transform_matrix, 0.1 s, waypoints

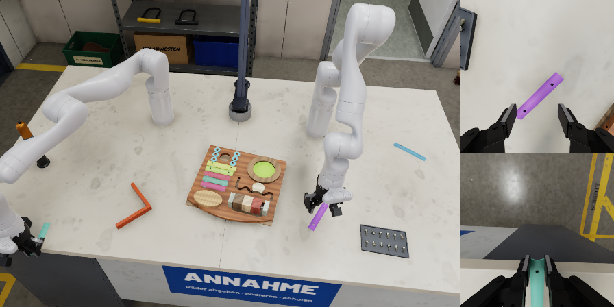R 729 -600 21, -1 0 -100, 4 -100 0, 21. L 487 319 57, 0 0 -100, 27 -96 0, 64. Camera 1191 87 1103, -65 -7 -75, -11 99 0
right matrix: 0.999 0.039 -0.010 0.729 0.039 -0.999 0.000 -0.600 -0.010 0.000 -1.000 0.021; gripper: 0.021
left matrix: 0.963 0.270 0.004 0.487 0.270 -0.963 -0.001 0.319 0.004 0.002 -1.000 0.057; gripper: 0.064

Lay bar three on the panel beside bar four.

right matrix: 0.999 0.050 0.003 0.727 0.050 -0.999 -0.003 -0.599 0.002 0.003 -1.000 0.033; gripper: 0.018
